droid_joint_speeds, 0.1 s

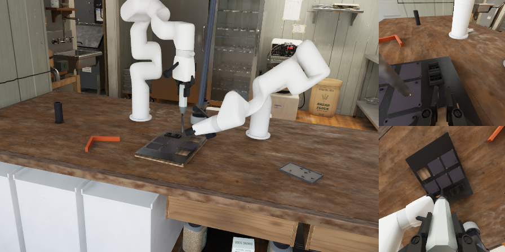R joints 45 -9 4 121 1 68 81, 340 -4 263, 0 1 -100, -55 -84 -1, 34. L joints 125 -52 -105 155 44 17 -137, 294 28 59, -27 -84 -47, -95 31 0, 12. Camera 1652 373 604, -91 -24 -35, -27 96 5

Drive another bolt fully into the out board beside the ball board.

[0.01, 0.05, 0.05, 0.17, 0.00, -0.22, 0.05, 1.00, 0.16, -0.02, 0.10, 0.17, 0.13, -0.40, 0.06, 0.87]
